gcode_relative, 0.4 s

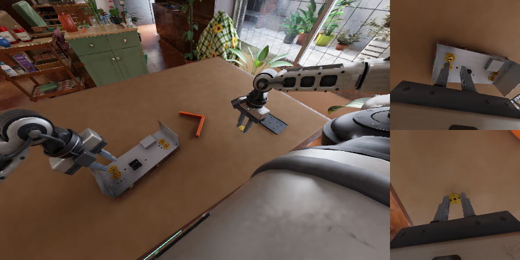R 304 -419 49, -1 12 -99, 100 -3 -1, 28. L 418 91 81, -1 -23 -97, 28 -94 22, 26. Base. Head -33 50. Camera 104 -42 473, 54 -35 -77, -55 -84 0

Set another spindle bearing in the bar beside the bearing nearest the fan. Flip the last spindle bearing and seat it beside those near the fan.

T1 G91 G1 X19.8 Y84.1 Z29.1 A17.8 B2.6 C-5.6 S0.0
T2 G91 G1 X-9.4 Y-14.6 Z46.5 A-36.5 B5.4 C3.4 S26.4
